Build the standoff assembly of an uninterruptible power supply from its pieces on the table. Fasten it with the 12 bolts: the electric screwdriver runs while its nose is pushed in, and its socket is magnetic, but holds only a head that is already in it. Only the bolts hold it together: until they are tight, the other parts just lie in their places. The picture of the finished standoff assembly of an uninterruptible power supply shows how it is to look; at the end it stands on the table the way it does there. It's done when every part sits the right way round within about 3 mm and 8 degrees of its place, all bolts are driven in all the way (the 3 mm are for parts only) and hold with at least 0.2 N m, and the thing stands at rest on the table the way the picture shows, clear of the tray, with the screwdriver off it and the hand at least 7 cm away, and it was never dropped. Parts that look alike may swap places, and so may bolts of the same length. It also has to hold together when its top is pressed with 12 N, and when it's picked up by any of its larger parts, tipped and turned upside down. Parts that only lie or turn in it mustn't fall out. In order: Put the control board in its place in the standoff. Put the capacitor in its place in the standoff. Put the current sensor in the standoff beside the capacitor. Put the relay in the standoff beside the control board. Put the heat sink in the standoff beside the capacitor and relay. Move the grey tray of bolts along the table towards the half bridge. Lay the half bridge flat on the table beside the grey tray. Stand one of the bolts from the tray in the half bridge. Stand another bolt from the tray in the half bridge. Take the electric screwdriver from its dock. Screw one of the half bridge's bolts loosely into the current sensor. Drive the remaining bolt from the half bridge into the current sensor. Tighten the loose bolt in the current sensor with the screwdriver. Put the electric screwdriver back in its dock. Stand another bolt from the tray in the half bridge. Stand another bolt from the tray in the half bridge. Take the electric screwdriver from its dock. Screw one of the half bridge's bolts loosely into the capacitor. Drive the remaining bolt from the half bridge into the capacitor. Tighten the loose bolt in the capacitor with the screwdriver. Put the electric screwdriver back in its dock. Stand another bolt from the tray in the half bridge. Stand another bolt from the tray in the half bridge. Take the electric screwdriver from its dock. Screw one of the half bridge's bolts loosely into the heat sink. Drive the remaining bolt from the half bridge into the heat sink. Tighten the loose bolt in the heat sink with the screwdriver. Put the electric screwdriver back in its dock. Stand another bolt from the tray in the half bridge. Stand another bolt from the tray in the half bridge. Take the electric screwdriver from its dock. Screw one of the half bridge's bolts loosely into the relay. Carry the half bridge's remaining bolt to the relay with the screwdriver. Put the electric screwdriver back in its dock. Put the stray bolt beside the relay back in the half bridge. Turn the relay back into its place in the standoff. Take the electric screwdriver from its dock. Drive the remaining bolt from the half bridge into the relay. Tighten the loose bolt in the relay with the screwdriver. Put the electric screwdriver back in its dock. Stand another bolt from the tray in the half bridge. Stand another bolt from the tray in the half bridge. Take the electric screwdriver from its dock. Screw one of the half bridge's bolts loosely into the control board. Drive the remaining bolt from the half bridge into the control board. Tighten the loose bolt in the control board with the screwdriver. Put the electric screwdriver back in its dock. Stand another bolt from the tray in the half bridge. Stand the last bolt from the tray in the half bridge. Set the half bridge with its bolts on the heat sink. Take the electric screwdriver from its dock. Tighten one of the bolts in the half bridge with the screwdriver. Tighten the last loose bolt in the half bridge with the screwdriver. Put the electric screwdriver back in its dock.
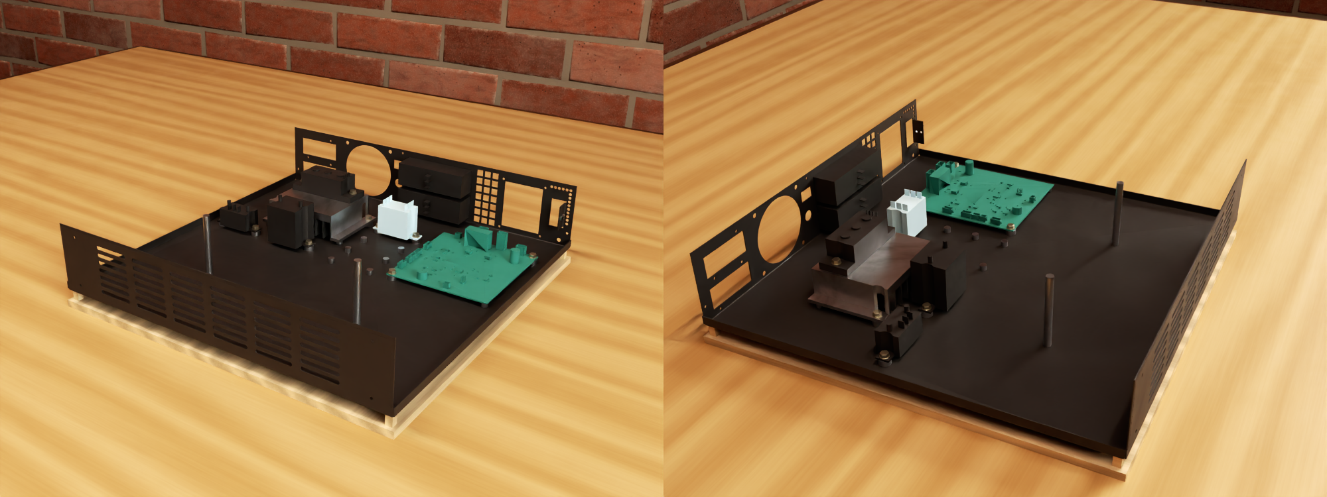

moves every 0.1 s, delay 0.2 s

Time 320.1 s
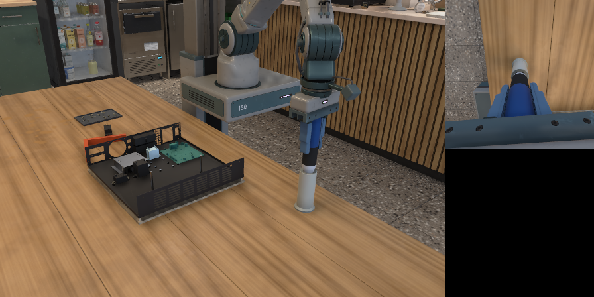C525 R550597450501600499423500436033e549500531

hold
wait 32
R500501501501500500515
hold
hold
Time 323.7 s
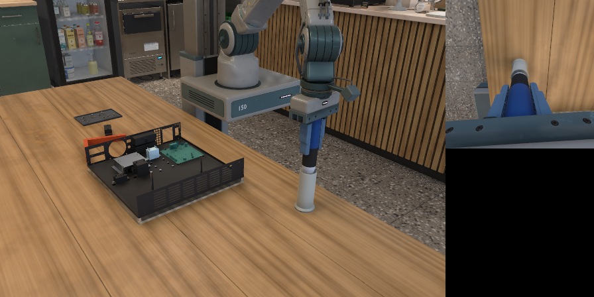C525 R550597450501600498423499436033e549501530

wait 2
R500497501
R500492501
R500482500
R500474499
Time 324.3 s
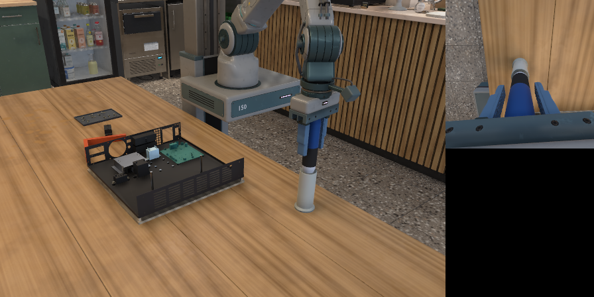C525 R550597451501600499423500436048e549501530

R500470499e500491508
R500469500
R500468500
R498468500
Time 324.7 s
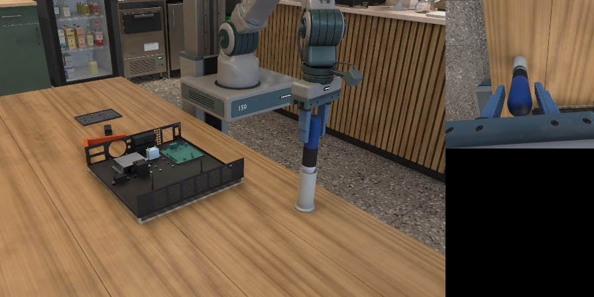C525 R550590450501600499423500436048e548498533

R496470501
R494474504501502501500
R487482510502504502500
R479491518503506502503
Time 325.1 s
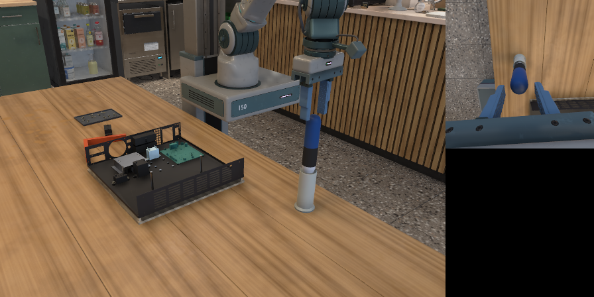C525 R549577450501600499423500436048e546494536

R469502528504508503500
R462509535504510503493
R459513537505511503500
R457513537506512503496e493490512
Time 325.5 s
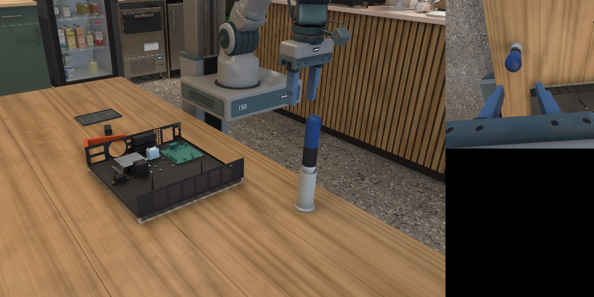C525 R541571457498600503418500443051e544489541

R457514537507512503500
R457515537507511503500
R455514538506511503500
R455513539506512503496
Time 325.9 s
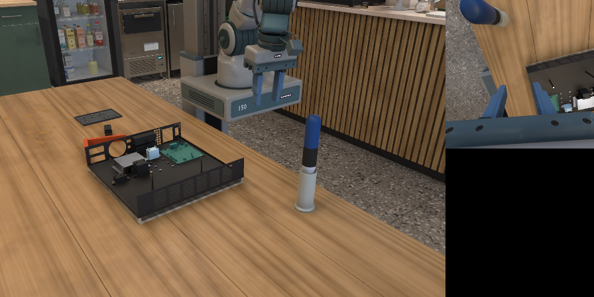C525 R524577473495599511410500457042e540484546

R456513539507512503500
R456515537507512502500
R456515536507512502500
R456514537507512502496e490502492
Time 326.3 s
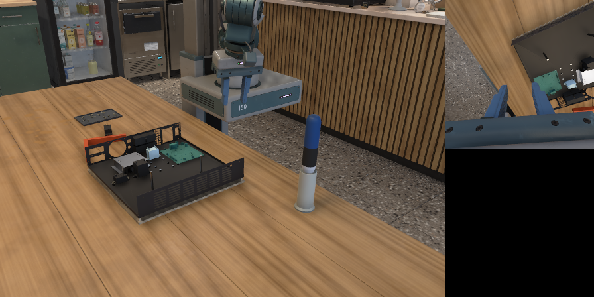C525 R505582489494598520404500472038e535481548

R457513538507511501500
R458514538507511501500
R458514539507512501500
R459514539507512501497
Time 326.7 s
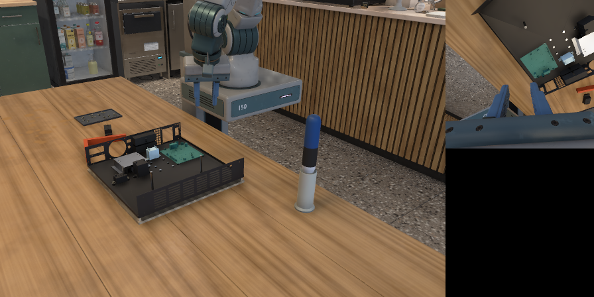C525 R488588504496595531401500489034e530482545

R459514539507512500507
R458514539507512500500e478513481
R458513538506512499500
R458513537506511499496
